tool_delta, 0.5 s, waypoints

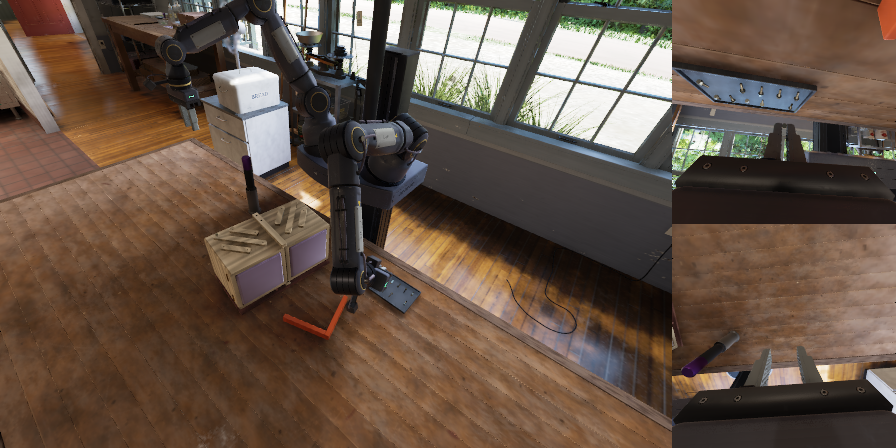R -473 433 993, 0 100 0, -76 0 65, 36. L 161 672 581, 48 58 66, -82 2 58, 6. Base. Camera 725, 3 65 76, 100 -5 0

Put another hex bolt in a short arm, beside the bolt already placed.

R500501500 L432609339499561482494 B500500500
